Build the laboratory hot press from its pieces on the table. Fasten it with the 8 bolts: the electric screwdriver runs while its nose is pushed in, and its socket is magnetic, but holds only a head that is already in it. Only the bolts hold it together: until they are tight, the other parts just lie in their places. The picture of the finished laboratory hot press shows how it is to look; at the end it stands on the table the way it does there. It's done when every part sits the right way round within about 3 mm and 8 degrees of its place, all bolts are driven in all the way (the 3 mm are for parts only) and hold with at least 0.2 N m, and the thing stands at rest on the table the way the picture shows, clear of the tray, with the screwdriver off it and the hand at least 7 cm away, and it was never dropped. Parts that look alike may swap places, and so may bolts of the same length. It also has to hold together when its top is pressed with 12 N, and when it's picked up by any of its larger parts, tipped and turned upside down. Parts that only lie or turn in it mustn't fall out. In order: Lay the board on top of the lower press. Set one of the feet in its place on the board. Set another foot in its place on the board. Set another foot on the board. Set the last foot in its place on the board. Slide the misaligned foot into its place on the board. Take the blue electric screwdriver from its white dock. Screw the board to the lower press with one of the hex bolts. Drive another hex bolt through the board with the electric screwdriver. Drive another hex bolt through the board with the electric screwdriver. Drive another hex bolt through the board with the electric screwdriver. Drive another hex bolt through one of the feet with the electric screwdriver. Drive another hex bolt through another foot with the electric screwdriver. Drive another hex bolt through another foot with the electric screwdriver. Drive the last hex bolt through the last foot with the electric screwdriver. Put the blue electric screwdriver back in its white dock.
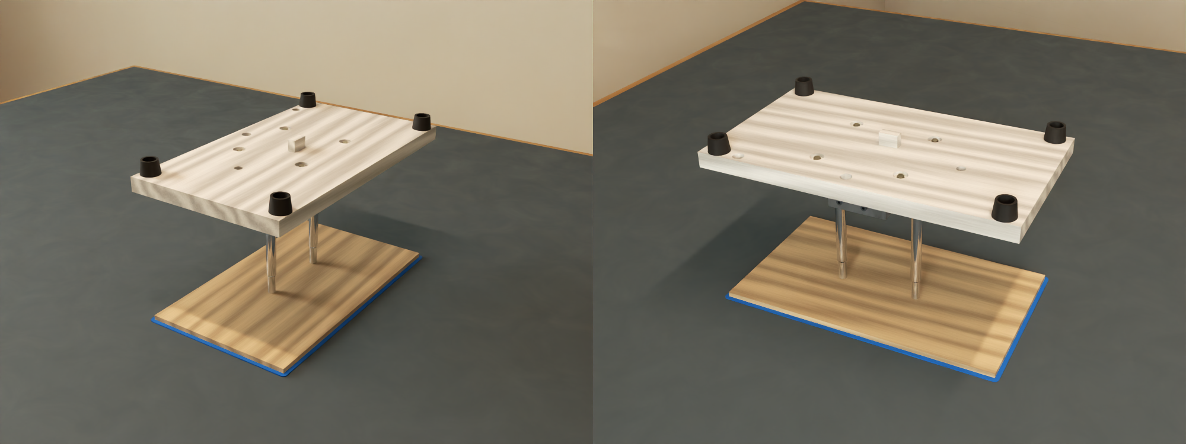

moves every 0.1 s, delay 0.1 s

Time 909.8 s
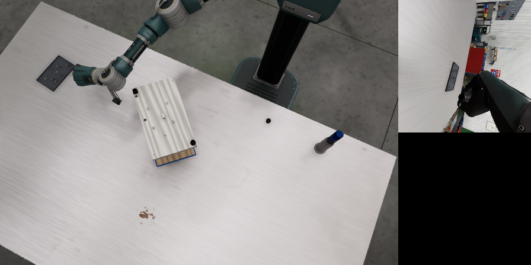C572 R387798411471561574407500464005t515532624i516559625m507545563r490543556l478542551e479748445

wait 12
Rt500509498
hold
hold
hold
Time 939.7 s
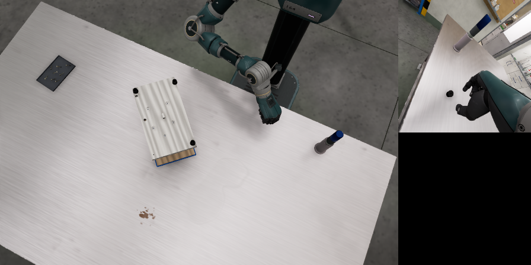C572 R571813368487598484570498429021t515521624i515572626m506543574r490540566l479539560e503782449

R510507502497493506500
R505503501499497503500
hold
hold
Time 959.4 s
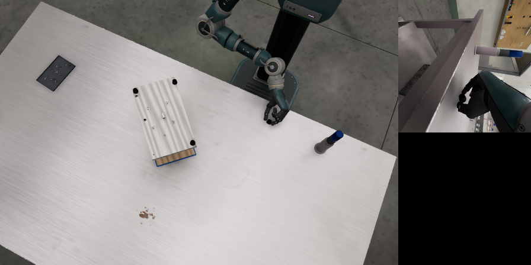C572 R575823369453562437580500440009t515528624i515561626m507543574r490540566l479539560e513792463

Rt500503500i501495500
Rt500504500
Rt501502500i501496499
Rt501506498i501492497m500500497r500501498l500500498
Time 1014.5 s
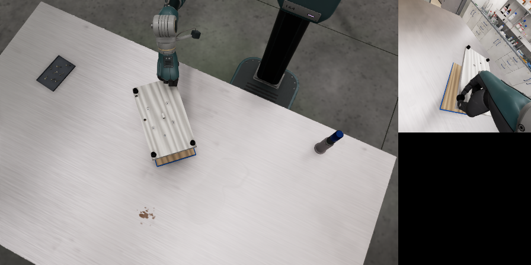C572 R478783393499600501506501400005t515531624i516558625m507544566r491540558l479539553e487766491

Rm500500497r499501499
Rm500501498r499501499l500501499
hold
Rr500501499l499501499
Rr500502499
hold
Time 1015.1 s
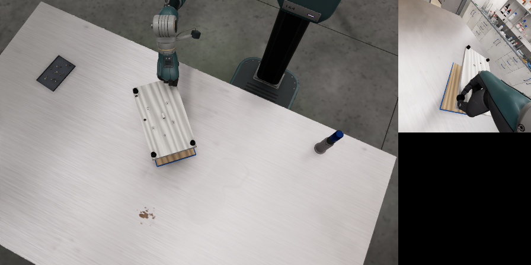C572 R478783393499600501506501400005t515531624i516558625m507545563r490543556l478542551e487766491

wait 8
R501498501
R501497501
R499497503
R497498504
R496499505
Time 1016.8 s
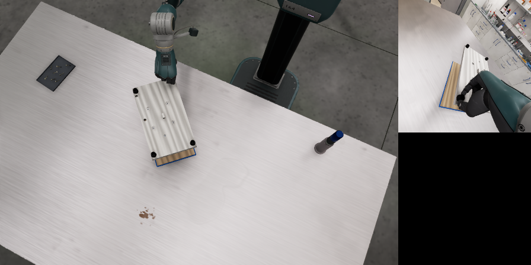C572 R476782395499600501506501400005t515531624i516558625m507545563r490543556l478542551e487765493

hold
R501499501
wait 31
R501500500
R501501500499500500500
hold
R501500500499500500500t500507498
Rt500503499i500497499
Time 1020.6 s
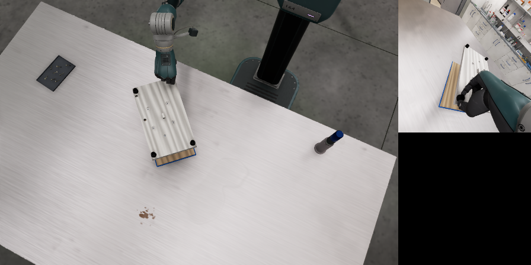C572 R476783395500600500506500400005t515531624i516558625m507545563r490543556l478542551e488765493

Rt500499500i500501500
R502500500
Rt500498500i500502500
Rt500498500i499502500
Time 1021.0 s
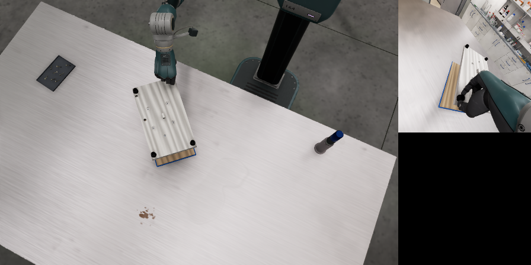C572 R476783395500600500506500400008t515530624i516560626m507545563r490543556l478542551e488766493

Rt500496500i499504500
Rt500496500i499506500m500498503r500498504l501498504
Rt501498500m500499504l500499503
Rm499499508r500498507l501498506
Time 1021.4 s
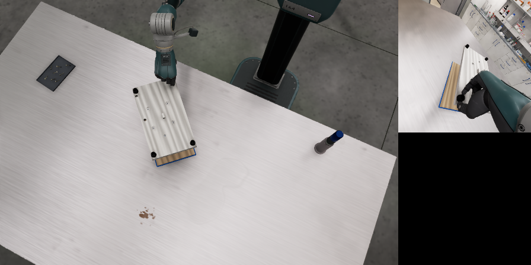C572 R476783395500600500506500400013t515526624i515565626m507544564r490542558l478541552e488766493

Rt500501500l500499503
Rm500500503l501498503
Rm500500502r500500502l501499503
Rm500500502r500500502l501500502
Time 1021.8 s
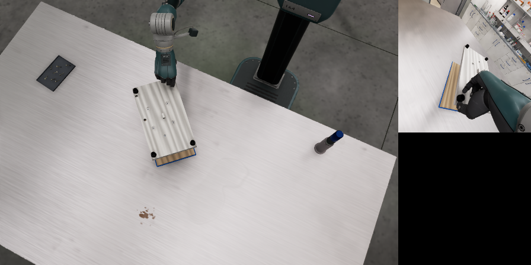C572 R476783395500600500506500400014t515527624i515567626m506543571r490541564l479538558e488766493

Rr500500502
Rm500500502l500500501
Rm500500502r500499501l500500501
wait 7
R501495500t500495500i500505500
R501490500
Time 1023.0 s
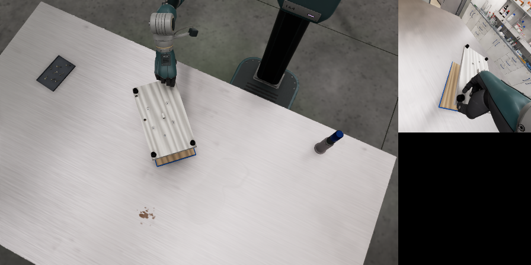C572 R476782395500600500506500400014t515526624i515568626m506543574r490540566l479539559e487765493

R501484500
R502480501
R502480501
R501484501
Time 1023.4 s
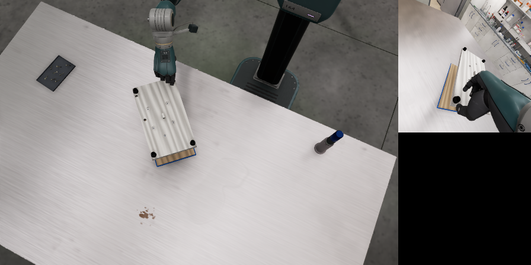C572 R476775395499600500506500400021t515522624i515572626m506543574r490540566l479539559e485762492

R501490500
R501495500
hold
hold
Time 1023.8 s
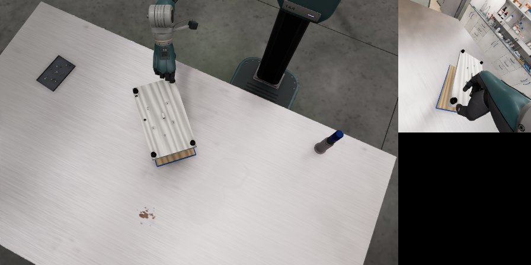C572 R476773395500600500506500400021t515522624i515572626m506543574r490540566l479539559e484761491

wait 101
Rt500496501i500505501m500500504r500500501
Rt500486502i500516501m499504521r500499514l500499504
Rt500475501i504525501m497525543r498511539l500501526
Rt500472499i504524499m496548545r497547554l497524546
Rt500478497i506518497m499558530r496564541l492559540
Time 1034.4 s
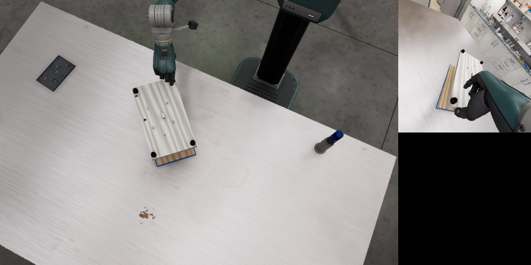C572 R476773395500600500506500400054t515504626i516593627m504553607r489542592l479536574e484761491

Rr499550518l490564518
Rm501521501r501526501l495543498
Rr501511498l500515495
Rl502505497
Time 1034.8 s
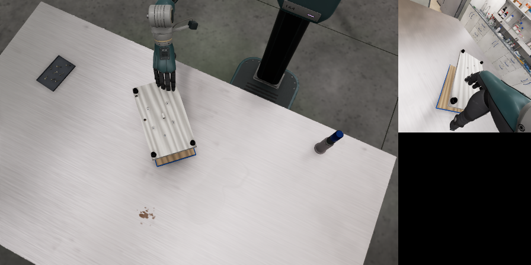C572 R476773395500600500506500400096t515488623i521605624m504605626r487601623l470601604e484761491

hold
hold
Rr500501500
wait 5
R502499500
R504496495499499502500
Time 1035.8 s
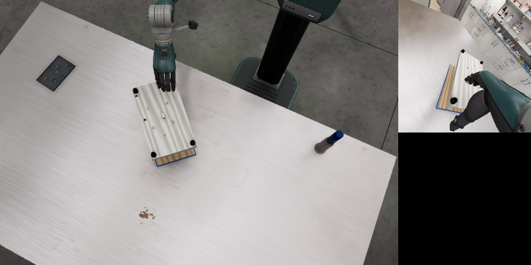C572 R476773395500600500506500400096t515488623i521605624m504606626r487607621l472603603e484761491

R507492488499497504500
R513493479498494506500
R519497473498491508500e497505475
R527500468496488510500
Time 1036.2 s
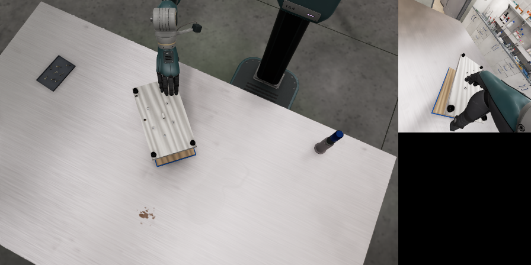C572 R480771387492600497514498401096t515488623i521605624m504606626r487607621l472603603e482761484

R532501466495486511500
R537505466495486512500
R541510468494486512500
R543513469494485511500
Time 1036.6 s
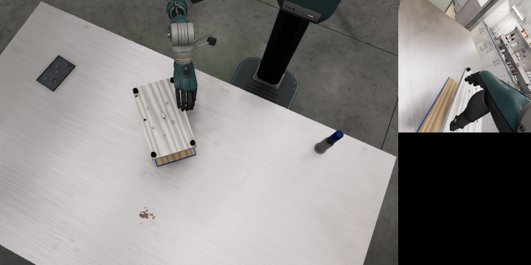C572 R494773372477596488533496406096t515488623i521605624m504606626r487607621l472603603e484766471

R543514471494485510500
R544513473493486510500
R545512476492486510500e517517481
R547509478492485510500
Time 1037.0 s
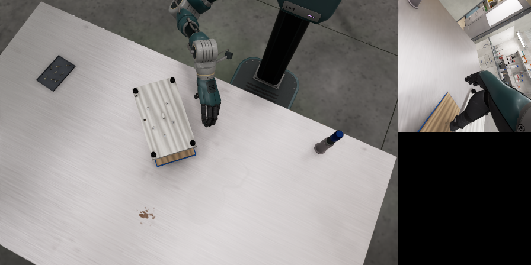C572 R511779360467590473553494415096t515488623i521605624m504606626r487607621l472603603e490773461

R549507480492485510500
R550504482491485510500
R550502484491486510500
R551499486490486509500
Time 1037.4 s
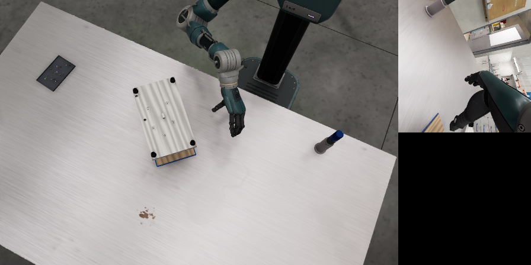C572 R531780351462581455571495429096t515488623i521605624m504606626r487607621l472603603e497778452

R552496488490485509500
R552494490490485509500
R552492491490486509500
R552491493490486508500
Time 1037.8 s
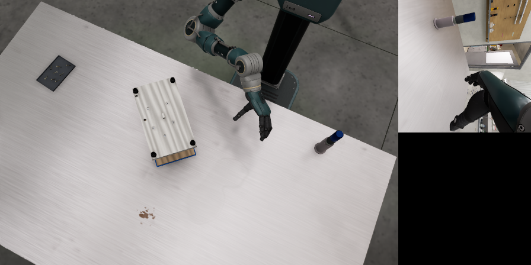C572 R552778345463568437584496446096t515488623i521605624m504606626r487607621l472603603e504781444

R551489494489486508500e519506483
R549488496489486507500
R549488498489486507500
R548487500489487507500
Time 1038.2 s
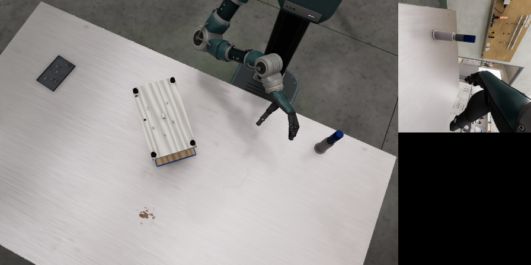C572 R573773342470554421593499464096t515488623i521605624m504606626r487607621l472603603e511783437

R549487501488487507500
R550486503488487507500
R550486505488487507500
R549487508488487506500
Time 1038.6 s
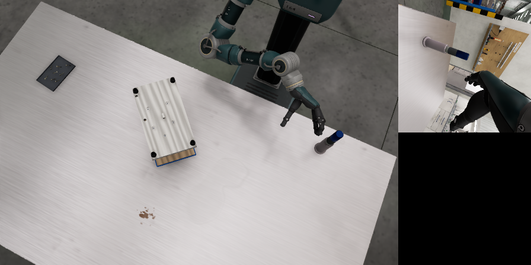C572 R593766343481536409598505482096t515488623i521605624m504606626r487607621l472603603e518783429

R548490510488487506500
R548495513487486506500
R547502514487487506500
R537519513489489504500
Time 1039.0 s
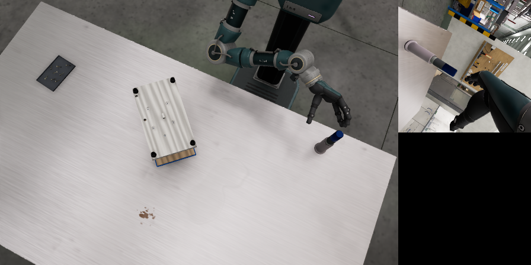C572 R614763347497518402599512499096t515488623i521605624m504606626r487607621l472603603e525783425

R525536509493493503500
R514546506496495502500
R509548504497497501500
R505544503
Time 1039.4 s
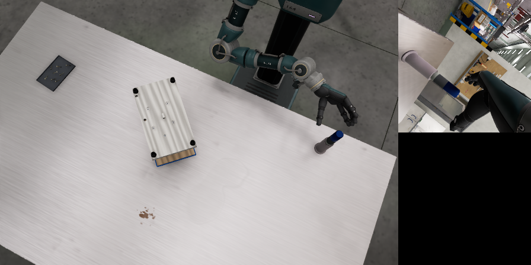C572 R621780349504510401599515506096t515488623i521605624m504606626r487607621l472603603e527789434

R504537504499499500500
R503527502
R502519501
R502510500
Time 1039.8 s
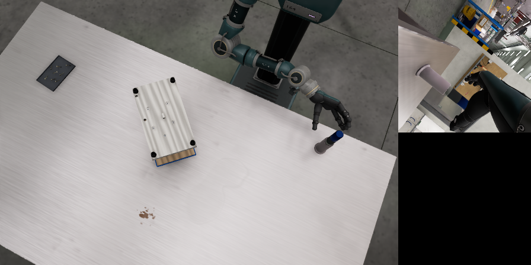C572 R622792350505509401599515506096t515488623i521605624m504606626r487607621l472603603e529793441

hold
hold
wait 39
R501500500
R502501494
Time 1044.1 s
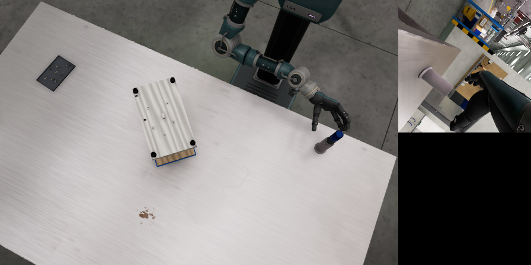C572 R623793350505510401599515506096t515488623i521605624m504606626r487607621l472603603e530793441

R503501486501499501500
R505501478502499501500
R505500473502499501500
R504501470
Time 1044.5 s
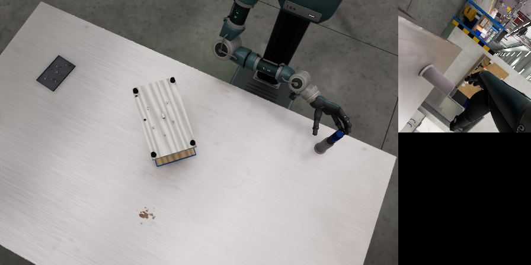C572 R624794343506511401598516507096t515488623i521605624m504606626r487607621l472603603e530790433

R503500469501500501500
R502500471
R502500475
R502501481
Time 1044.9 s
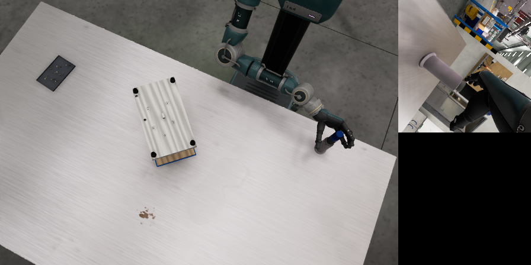C572 R624794331506513401598517508096t515488623i521605624m504606626r487607621l472603603e533785423

R502500486
R501500490
R501500492
R500500495
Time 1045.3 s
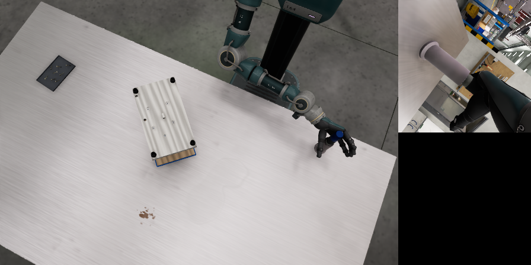C572 R625794325506513401598516508096t515488623i521605624m504606626r487607621l472603603e534783420

hold
R500500499
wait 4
Rt500501500i500499500
Rt504511503i500477503m500491500r500497501
Rt512535503i500445489m501460491r500476501l500490504
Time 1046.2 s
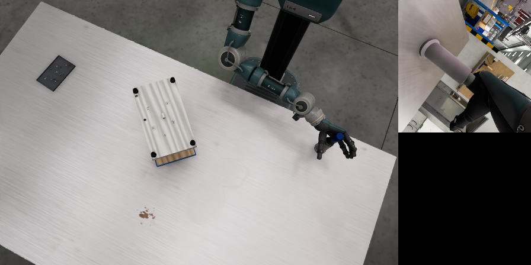C572 R625794324506513401598516508096t515488623i521604625m504606626r487607621l472603603e534782419

Rt516557493i499436459m501436462r502436478l504457503
Rt513563480i499459440m501446447r503435451l506435479
Rt509546477i499490451m501474449r503459439l505446450
Rt503521486i500504476m500495475r502489460l502475451
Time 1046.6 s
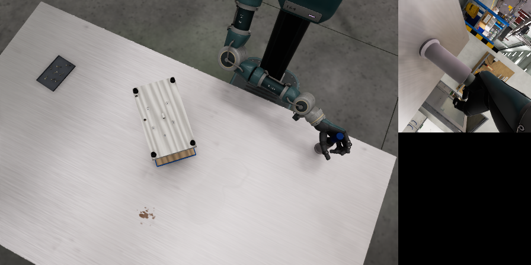C572 R625794324506513401598516508000t531549615i520538578m505541583r490539589l478547598e534782419

Rt501506493l500499471
Rt501505495i500503492m500500494r500501492l500502489
Rt500506495i501504492m501501493r500501491l500505488
Rt501504497i501505491m501501492r500502490l500506488
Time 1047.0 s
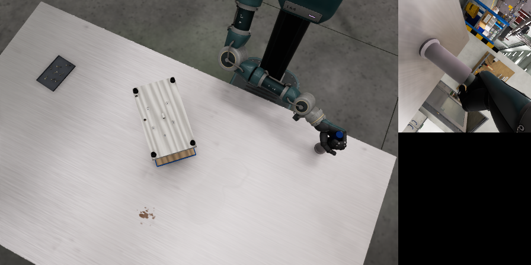C572 R625794324506513401598516508000t534561605i520538570m505538571r490535569l478533566e534783419

Ri501505490m501501491r500502489l501505487
Rt500502499i501506490m500502490r500503488l501506486
Ri501506489r500504487l501506485
Rt500503498i501507489m500503490r500505487l501508485
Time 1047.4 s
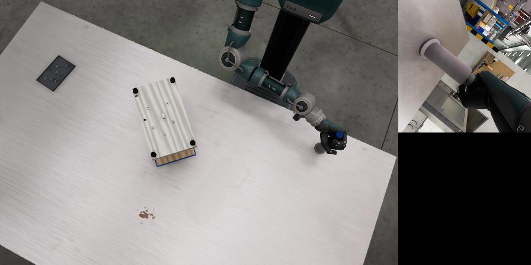C572 R625794324505513401598516508000t535562603i520538569m505537570r490534567l478533565e535783419

Rm500504489r500505486l501507484
Rr499506486
R499498501m501505489r499506485l501507484
R499494501m501505488
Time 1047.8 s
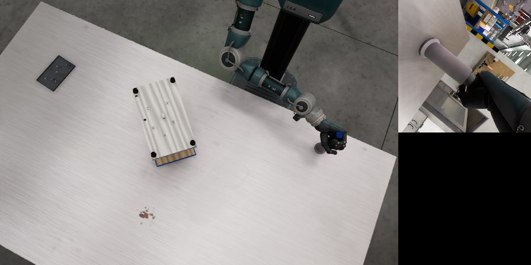C572 R625794324505513401598516507000t535563603i520537569m505537569r490534567l478533565e535783419

R499489501i500507489m501506488l501507484
R500486502r500507485l501507483
R502484502m500506488
R502481502r500507484
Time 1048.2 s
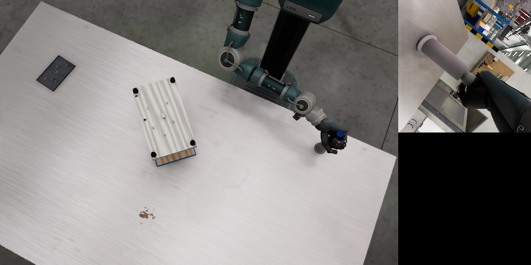C572 R625790324505512401598516507000t535563603i520537568m506537569r491534566l478532564e533781418

R501475501l501508483
R500469501499500499500l501508482e495491491
R500464500r499507484
R501465501499500499500
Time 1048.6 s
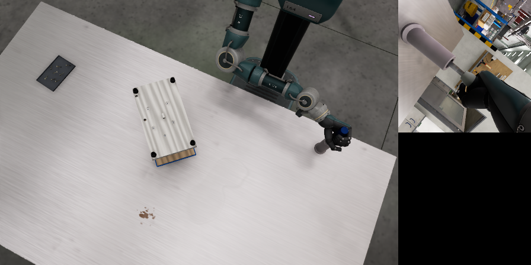C572 R625780324506511401598516507000t535563603i520537568m506536569r491533566l479531564e531777414

R501468500l501508482
R501477501r500507484
R501483501500500500500
Ri501508490r500507483
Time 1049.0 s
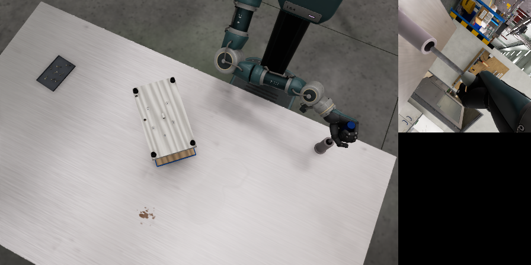C572 R625768324506510401599515507000t535563603i520537568m506536568r491533565l479531563e530772410

R501497501
R500499501500500500500
hold
hold
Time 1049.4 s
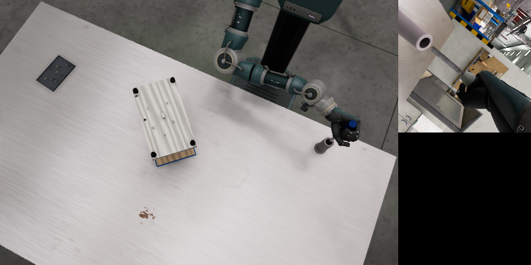C572 R625767324506510401599515507000t535563603i520537568m506536568r491532565l479531563e530772410

Rl501508482
hold
hold
Rr499507484
hold
Rl500508482
hold
hold
hold
Ri500508491
hold
hold
hold
Rm499507489
hold
Rl500508482
Ri501508491
Rm500507489
hold
Rl500508483
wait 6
Rm501507489
hold
Ri501509492
hold
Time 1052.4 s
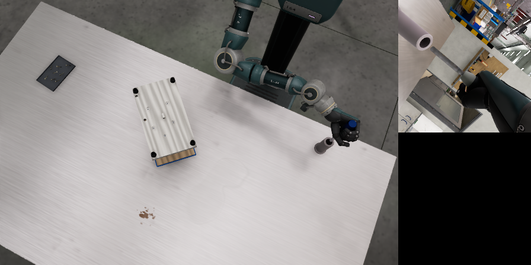C572 R625767324506510401599515507000t535563603i520537568m506536568r491532565l478530563e530772410

hold
hold
hold
Rm500507490
hold
hold
hold
hold
Rm499507489
hold
hold
Ri501508491
hold
hold
Rm500507489
hold
hold
Ri500508491
Rr500507484
hold
hold
hold
Rm501507489
hold
hold
hold
hold
Ri501508491m500507489
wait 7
Rm499507489
Rr499507484
hold
hold
hold
hold
Rm500507489
hold
Rl501509483
hold
hold
hold
Rl500508483
hold
hold
Rm501507489
hold
hold
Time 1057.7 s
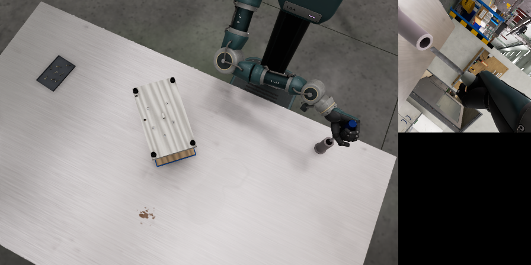C572 R625767324506510401599515507000t535563603i520537568m505536568r491532565l478530563e530772410

hold
hold
Rm500507489
hold
hold
Rl500508484
hold
hold
hold
hold
hold
Rm499507489
hold
hold
hold
Rl499508484
Rm500507489r500508484
Ri501509492
Rl500508484
hold
hold
hold
hold
Ri501508491
hold
Rm501507489l500509484
hold
hold
Rr499507484
Rm500507489
hold
hold
hold
Ri500508491
hold
hold
Rm499507489
hold
hold
hold
hold
Rm500507489
Rl500508483
Ri501508491
hold
hold
hold
hold
hold
Rm501507489
hold
hold
hold
hold
Rm500507489
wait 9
Rm499507489
hold
Rl500508484
hold
